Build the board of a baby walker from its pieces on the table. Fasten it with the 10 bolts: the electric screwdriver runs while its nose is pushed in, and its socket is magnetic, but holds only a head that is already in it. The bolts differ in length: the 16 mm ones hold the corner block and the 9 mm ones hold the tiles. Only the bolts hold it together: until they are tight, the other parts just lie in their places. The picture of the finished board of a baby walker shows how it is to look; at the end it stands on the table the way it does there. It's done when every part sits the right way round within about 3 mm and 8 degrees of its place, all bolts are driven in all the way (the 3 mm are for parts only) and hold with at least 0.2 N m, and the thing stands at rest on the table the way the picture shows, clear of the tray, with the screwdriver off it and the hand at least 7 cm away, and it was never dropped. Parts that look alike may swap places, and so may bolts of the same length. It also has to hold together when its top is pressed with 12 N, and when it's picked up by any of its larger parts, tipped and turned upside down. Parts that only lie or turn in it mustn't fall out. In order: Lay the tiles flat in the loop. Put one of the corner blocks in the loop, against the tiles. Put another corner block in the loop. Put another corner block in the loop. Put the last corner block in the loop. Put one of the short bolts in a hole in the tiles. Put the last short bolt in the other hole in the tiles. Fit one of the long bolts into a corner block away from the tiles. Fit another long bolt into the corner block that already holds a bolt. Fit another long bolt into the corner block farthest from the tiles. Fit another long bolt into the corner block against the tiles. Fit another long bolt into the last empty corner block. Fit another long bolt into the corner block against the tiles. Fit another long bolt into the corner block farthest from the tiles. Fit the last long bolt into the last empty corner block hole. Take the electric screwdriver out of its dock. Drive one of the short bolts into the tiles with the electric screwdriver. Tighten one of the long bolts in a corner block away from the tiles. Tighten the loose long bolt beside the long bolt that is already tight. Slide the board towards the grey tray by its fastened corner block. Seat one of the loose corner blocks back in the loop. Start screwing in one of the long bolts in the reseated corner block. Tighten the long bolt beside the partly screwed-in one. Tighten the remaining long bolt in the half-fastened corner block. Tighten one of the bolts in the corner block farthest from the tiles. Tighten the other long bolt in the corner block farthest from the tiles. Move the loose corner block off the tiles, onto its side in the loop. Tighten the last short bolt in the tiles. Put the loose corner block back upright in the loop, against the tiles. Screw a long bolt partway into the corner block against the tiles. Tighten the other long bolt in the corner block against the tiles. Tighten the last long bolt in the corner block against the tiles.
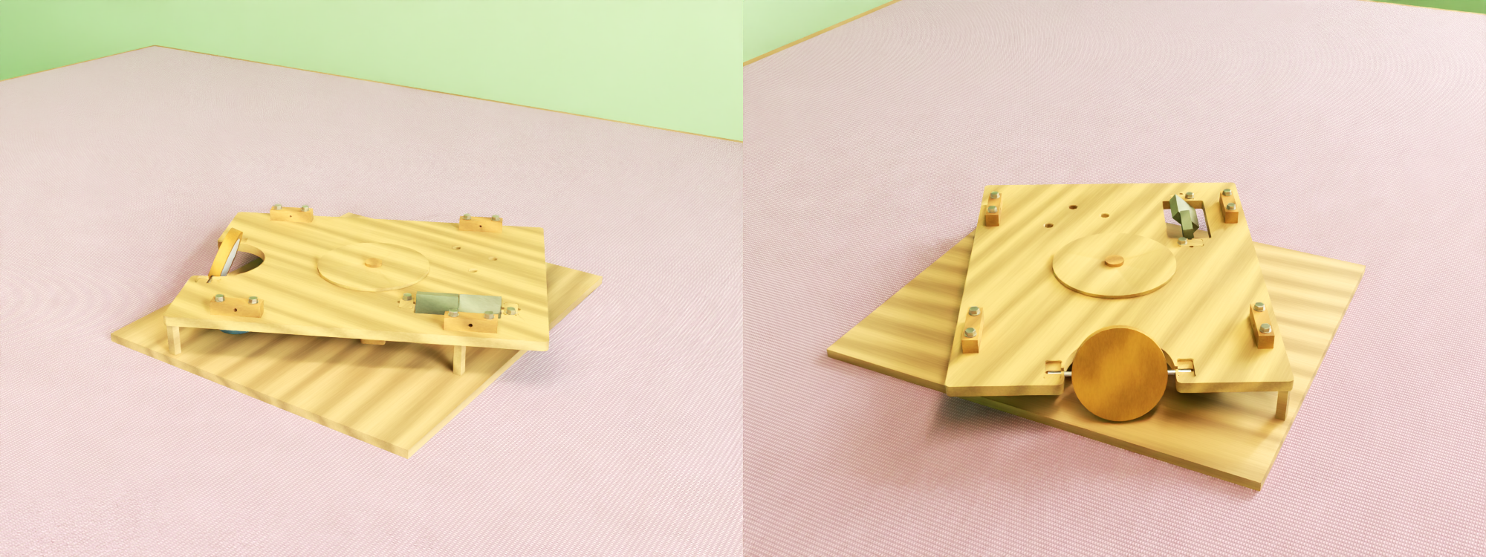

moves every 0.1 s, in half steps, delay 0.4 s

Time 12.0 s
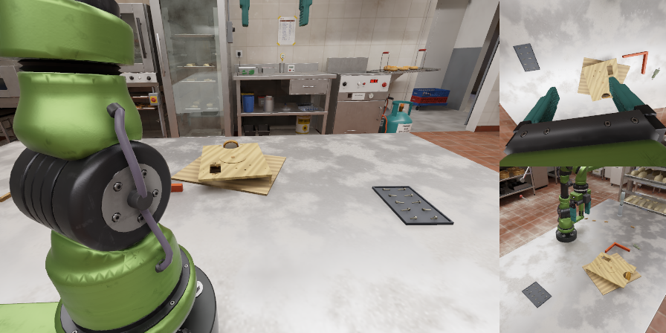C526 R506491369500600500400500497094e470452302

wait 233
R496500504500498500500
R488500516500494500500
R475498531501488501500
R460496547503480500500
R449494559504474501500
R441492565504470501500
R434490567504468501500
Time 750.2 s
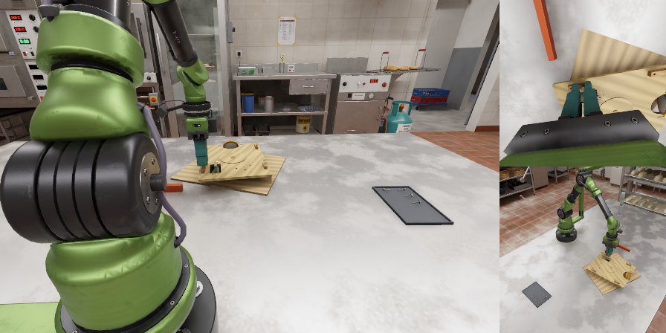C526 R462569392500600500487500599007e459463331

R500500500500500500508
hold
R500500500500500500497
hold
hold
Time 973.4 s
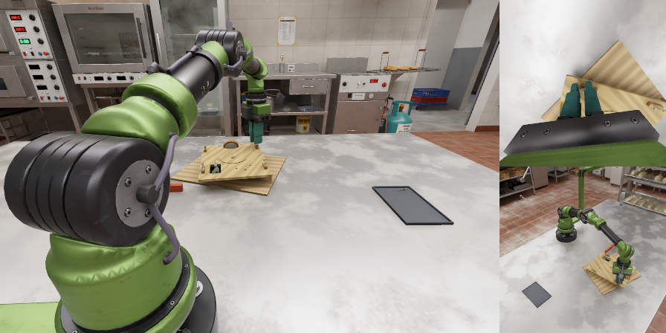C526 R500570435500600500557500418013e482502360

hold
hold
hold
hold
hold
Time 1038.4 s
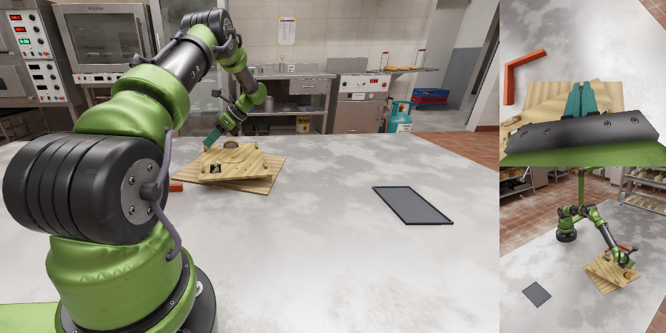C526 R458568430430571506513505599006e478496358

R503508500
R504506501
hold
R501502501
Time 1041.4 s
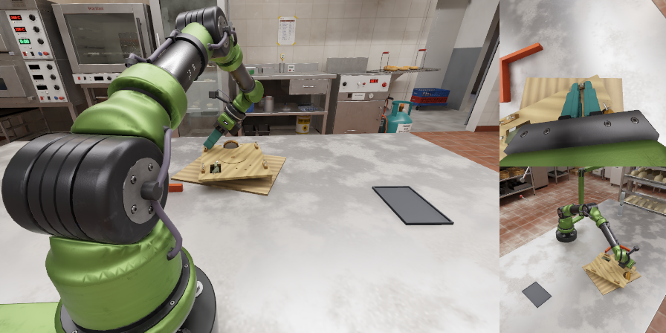C526 R459570430437578505513505599011e476495359

R497496500498500463500
R497496500498500463500
R497498500495498463500
R497500500497498465500
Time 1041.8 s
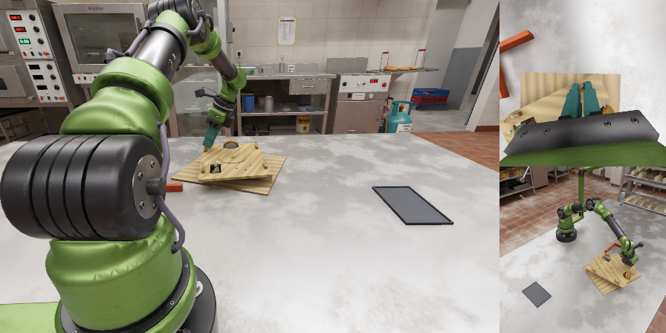C526 R459570430460591502513503599011e466491357

R497500500499500469500
R497500500499500477500
R497498500499500486500
hold
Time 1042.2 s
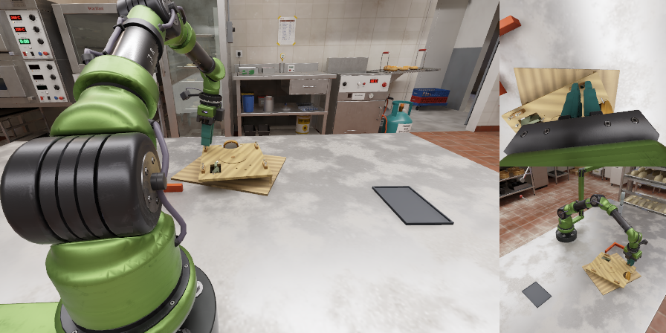C526 R458569430486599501513501599011e456489356

R500500500
hold
hold
hold
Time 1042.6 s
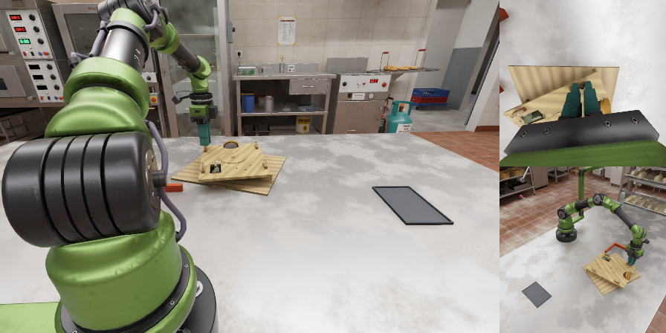C526 R457569430500600500513500599011e449490356

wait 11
R499502499
hold
hold
hold
hold
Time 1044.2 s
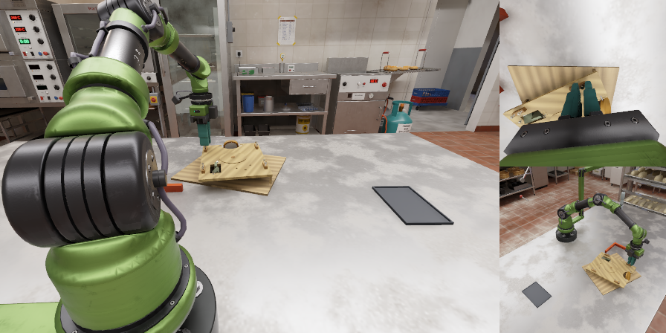C526 R457569430500600500513500599011e448490355

hold
hold
hold
hold
R500502503
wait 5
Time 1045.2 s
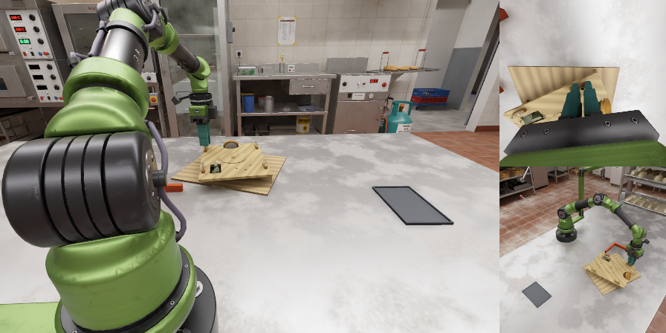C526 R457569430500600500513500599011e448490356

hold
hold
hold
R499500499
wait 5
R500500500500500500497
hold
hold
hold
hold
R500500500500500500497
hold
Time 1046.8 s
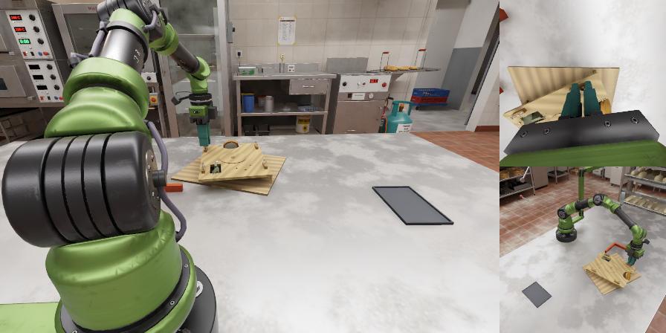C526 R457569430500600500513500599011e448490356

hold
hold
hold
R500502500500500500508
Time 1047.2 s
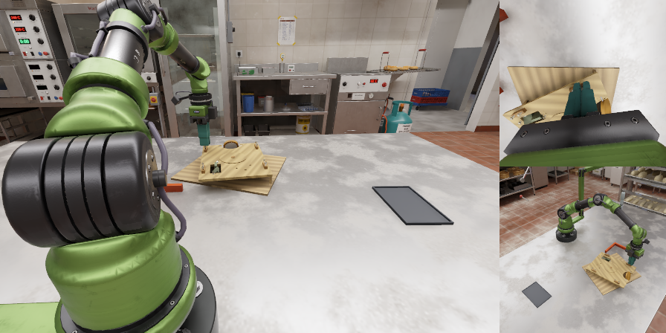C526 R457569430500600500513500599005e448490356

hold
hold
hold
hold
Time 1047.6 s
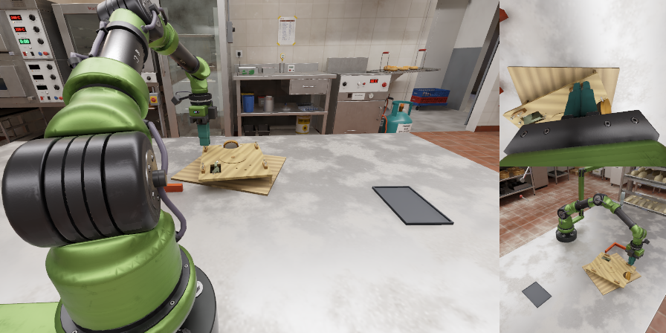C526 R457569430500600500513500599005e448490356

hold
hold
hold
hold
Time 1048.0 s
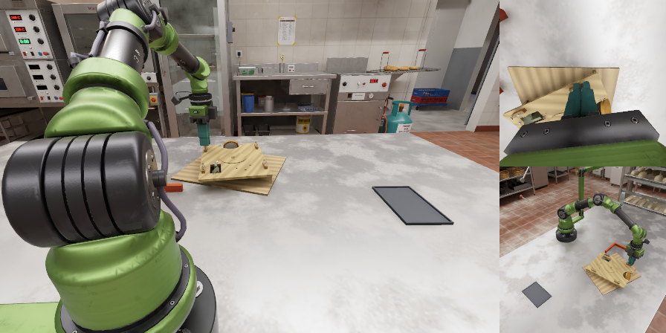C526 R457569430500600500513500599005e448490356

hold
hold
hold
R500502500500498500500
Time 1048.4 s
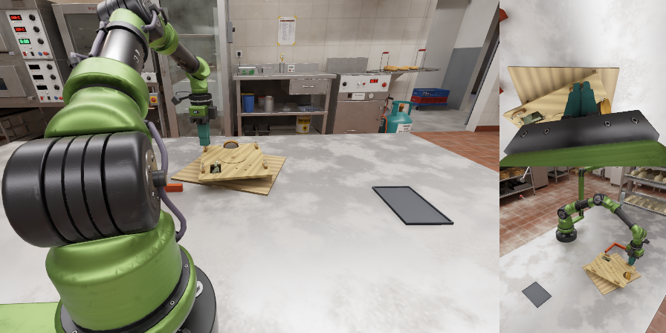C526 R457569430500600500513500599005e448490356

R500502500500480500500
R500502500500458500500
R500502500500430500500
R499500499500408500500
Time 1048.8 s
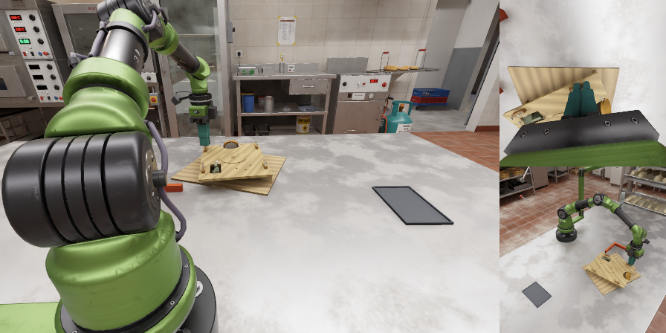C526 R457569430500600500513500599005e448490356

R499502499500398500500
R500502500500396500500
R500502500499396499500
R500502500499396499500
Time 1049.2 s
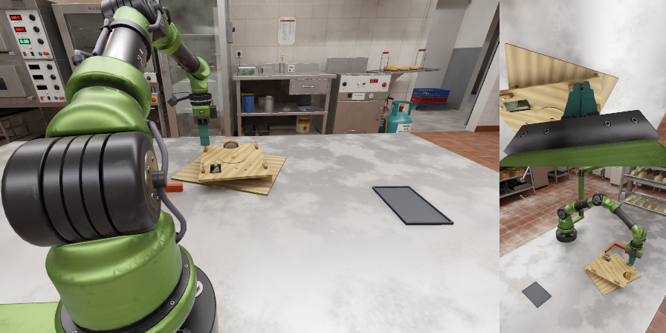C526 R457569430500600500484500599005e450489356

R503502500499396501500
R503502500499396501500
R501502501500396500500
R500502503500398500500
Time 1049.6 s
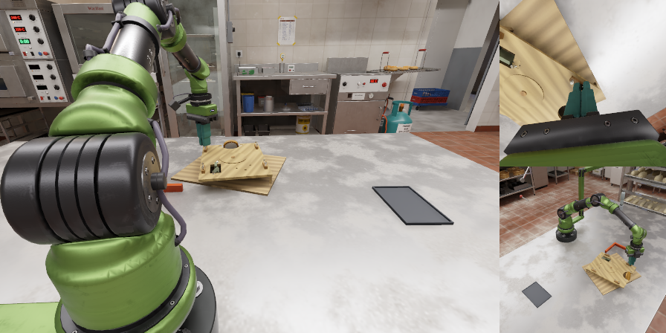C526 R457569430501600500415501553005e454488356

R499504501500414500500
R500504500500436500514
R500504500500466500507
R499504499500488500500
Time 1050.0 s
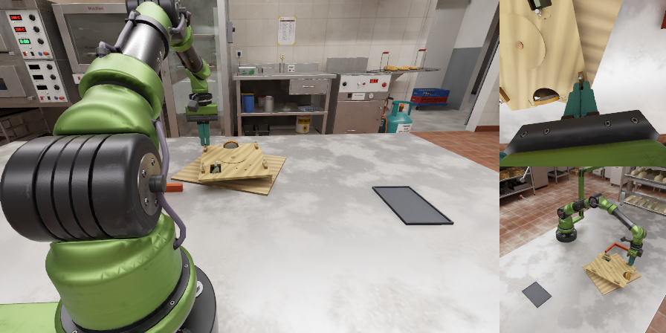C526 R457569430500600500402500479005e459488356

R500500500
hold
R500494500
R500492500500498500500
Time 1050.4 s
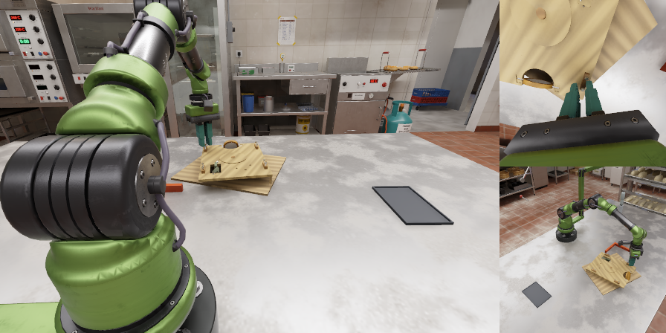C526 R457570430500600500418500443018e461488356

R500494500500480500500
R501498501500458500500
R501498501500430500500
R501500501500408500500
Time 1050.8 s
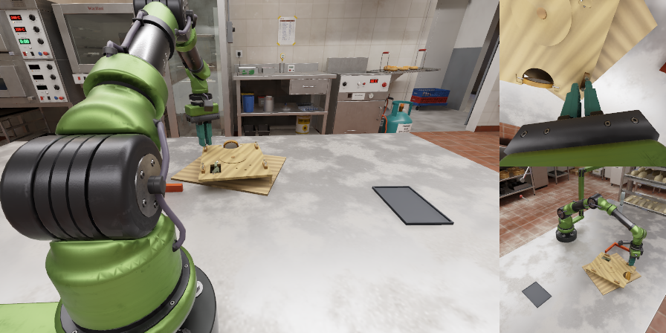C526 R457569430500600500418500443012e461488356

R500500500500396500500
R500500500500394500500
R497500500500394500500
R500500500500396500500
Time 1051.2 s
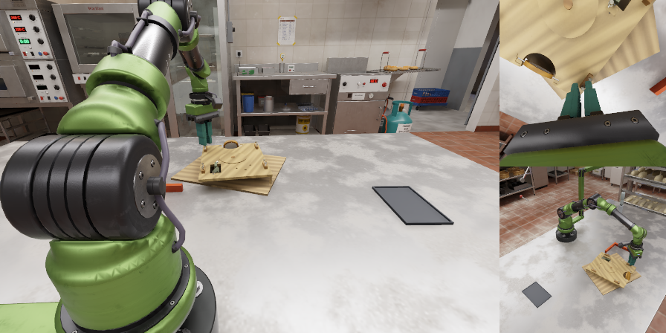C526 R457568430500600500445500416012e463488356

R499500499500412500500
R501502499500436500500
R499504499500464500500
R500506500
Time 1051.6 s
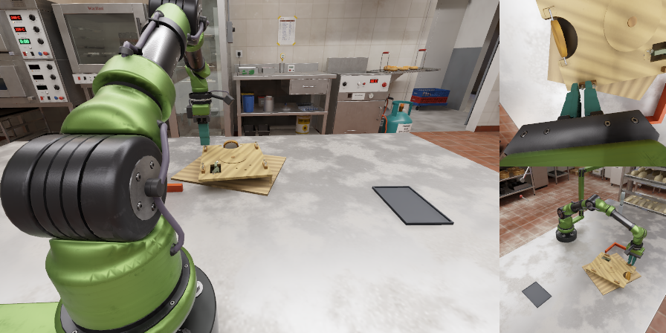C526 R457568430500600500520500402012e466488356

R500506500500498500500
hold
hold
hold
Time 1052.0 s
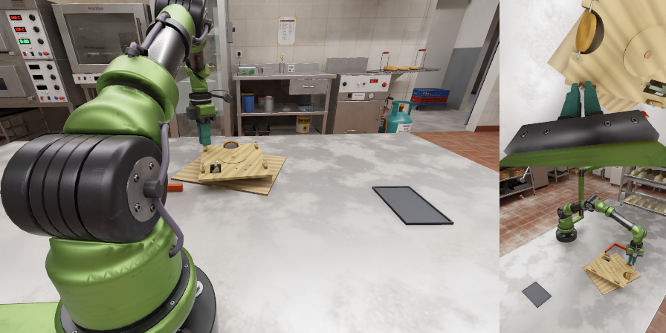C526 R457569430500600500557500418012e468489356

hold
hold
R500510497
R498510496
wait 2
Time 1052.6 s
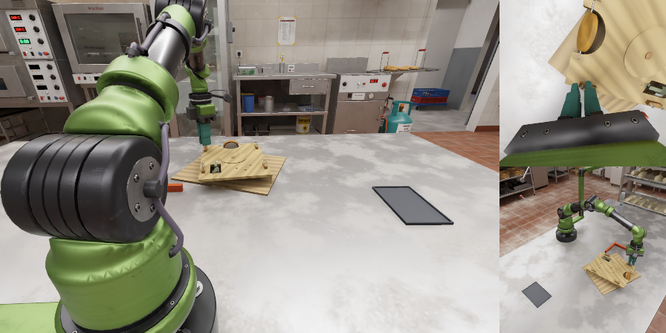C526 R457569430500600500557500418012e468489356

hold
hold
hold
R501512496
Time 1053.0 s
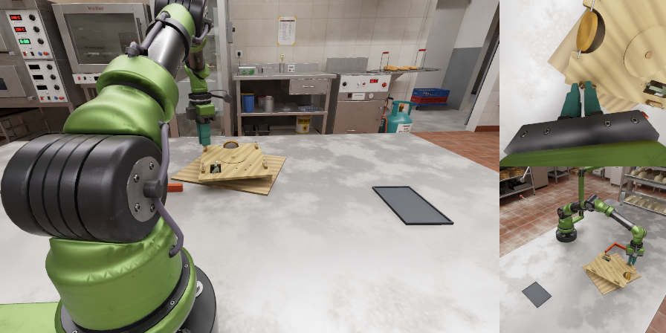C526 R457569430500600500557500418012e468489356

R503514497
R503516497
hold
hold
hold
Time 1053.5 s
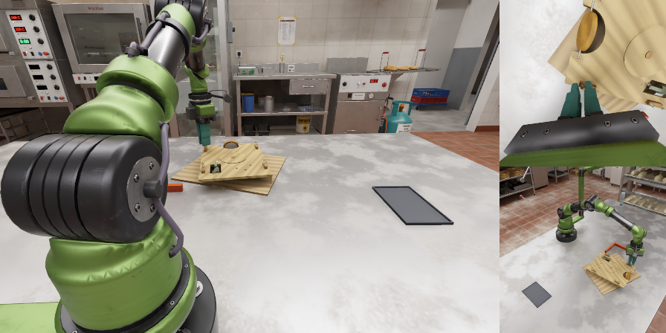C526 R457569430500600500557500418012e468488356

hold
hold
R501518496
R500520497
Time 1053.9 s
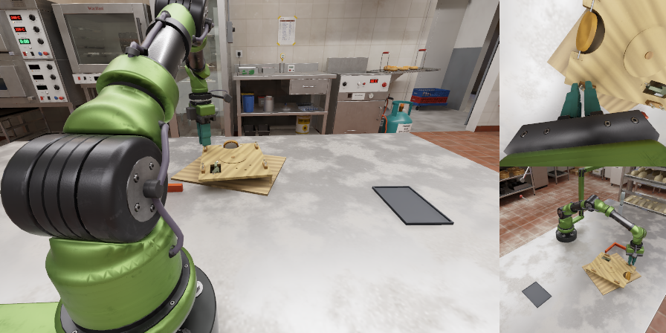C526 R457569430500600500557500418012e469488356

hold
hold
hold
hold
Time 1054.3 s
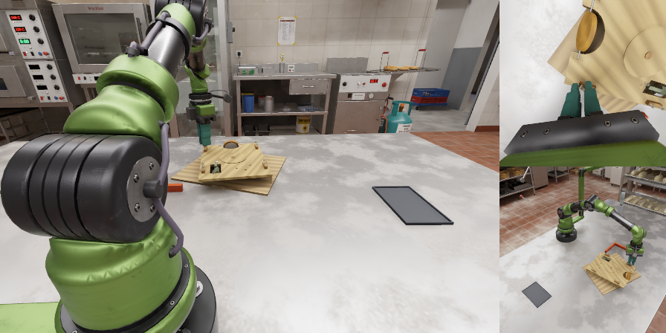C526 R457569430500600500557500418012e469488356

hold
R500500500
R501494501
R501490501
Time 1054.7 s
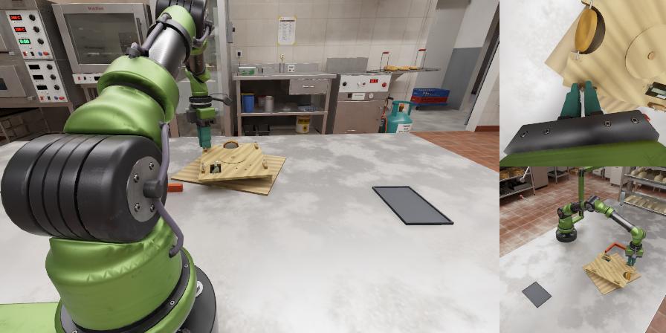C526 R457571430500600500557500418012e469489356

hold
hold
hold
hold
hold
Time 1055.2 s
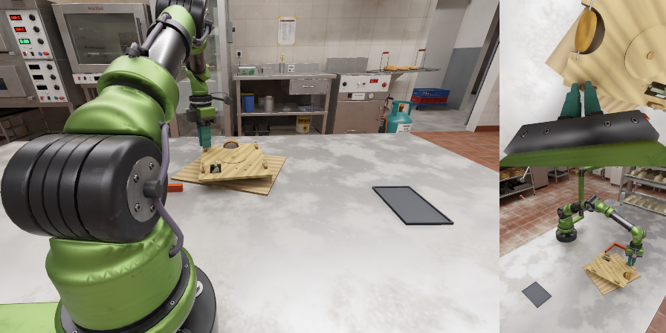C526 R457570430500600500557500418012e469489356

R500500500500500500497
hold
hold
hold
R500500500500500500497
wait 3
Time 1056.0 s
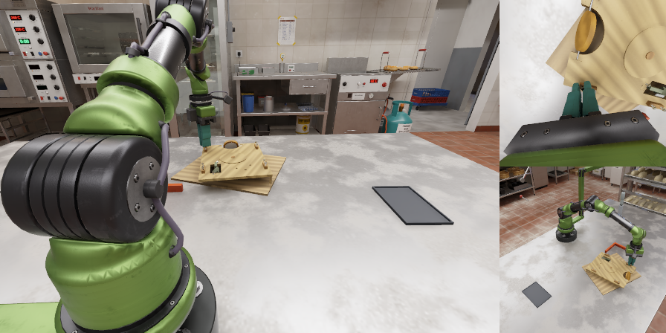C526 R457570430500600500557500418009e469489356

hold
R500500500500500500508
hold
hold
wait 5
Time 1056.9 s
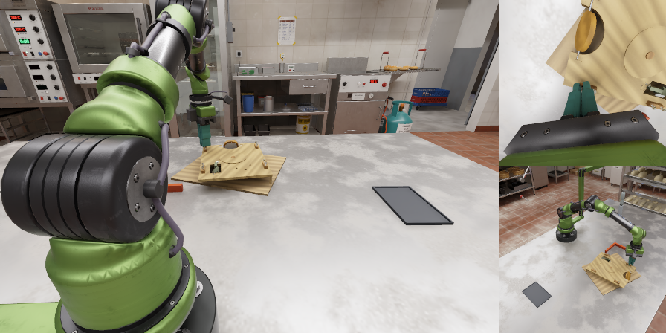C526 R457570430500600500557500418006e469489356

hold
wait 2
R500500500500500500514
R500500500500500500504
hold
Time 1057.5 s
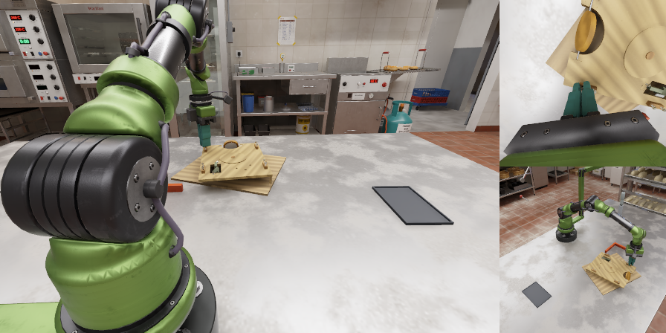C526 R457570430500600500557500418006e469489356

hold
hold
hold
hold
hold
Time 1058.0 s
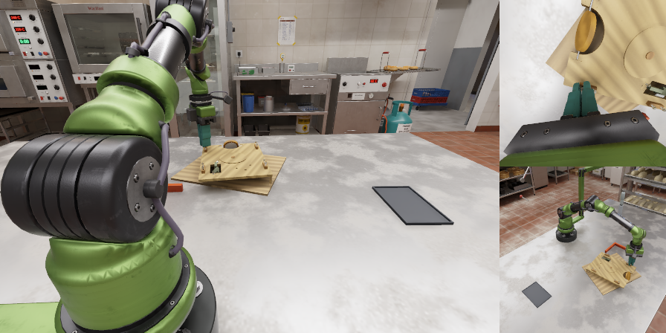C526 R457570430500600500557500418013e469489356

hold
hold
hold
hold
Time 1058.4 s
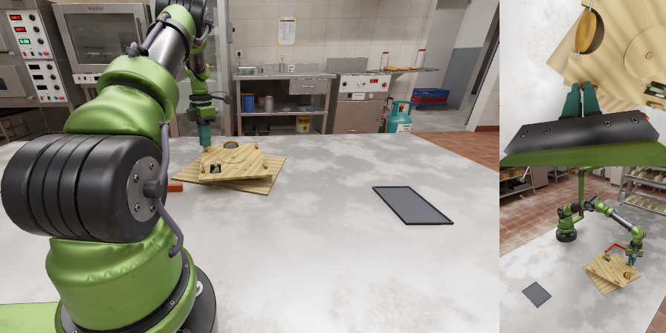C526 R457570430500600500557500418010e469489356

hold
hold
R499498501
hold
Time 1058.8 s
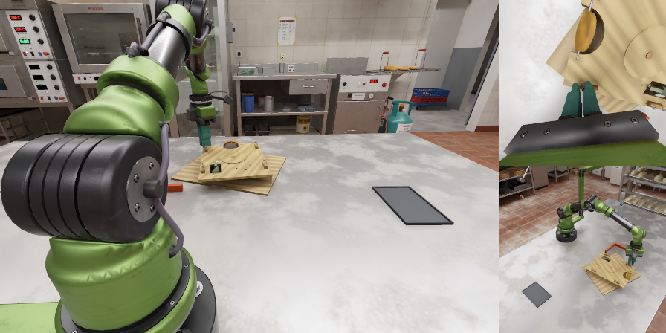C526 R457570430500600500557500418010e469489356

hold
hold
hold
hold
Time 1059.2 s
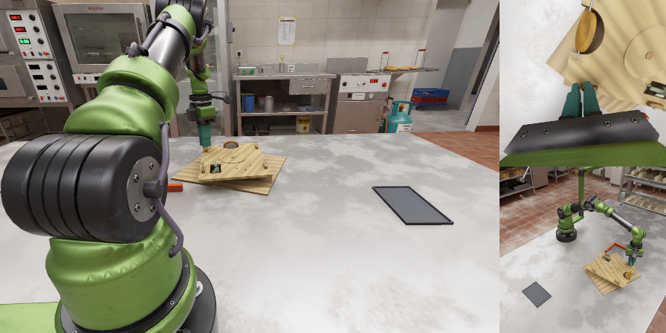C526 R457570430500600500557500418010e469489356

hold
R499502501
hold
hold
hold
